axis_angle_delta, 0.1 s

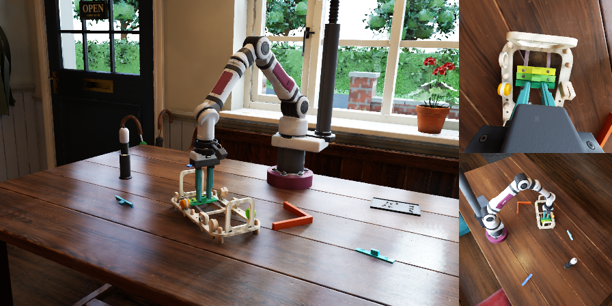R 416 -117 52, -3 -3 -100, -87 50 1, 23. Camera 1375 488 471, -85 -46 -24, -49 87 3

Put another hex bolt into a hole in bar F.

position: -0.1 0.2 2.4; rotation: -0.25 0.10 0.96 1.3; gripper: 1.0
